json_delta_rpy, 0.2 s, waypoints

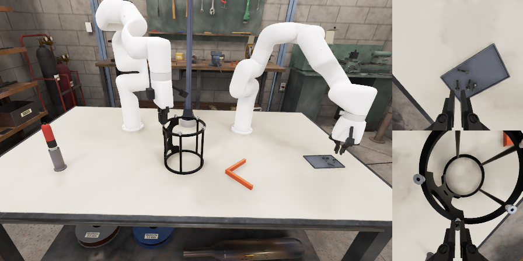R 412 -85 232, 0 0 -100, 86 50 0, 7. L 379 700 84, 0 0 -100, -47 -88 0, 10. Camera 1145 40 559, -89 1 -46, 0 100 3

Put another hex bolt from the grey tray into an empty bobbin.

{"right": {"position": {"x": -0.5, "y": -0.2, "z": 0.3}, "rotation": {"roll": 0.0, "pitch": 0.1, "yaw": 0.0}, "grip": 0.00}, "left": {"position": {"x": 0.0, "y": 0.0, "z": -20.0}}}
